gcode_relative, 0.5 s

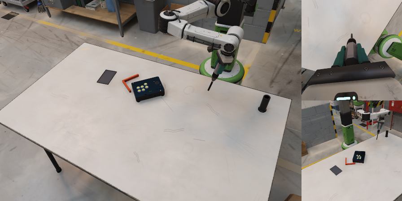R 630 124 1045, 0 -23 -97, -80 -58 14, 33. Base. Camera 1655 349 1897, -57 -39 -73, -48 87 -9

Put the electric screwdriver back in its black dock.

G91 G1 X-24.2 Y93.8 Z17.2 A4.8 B2.4 C15.5 S0.2
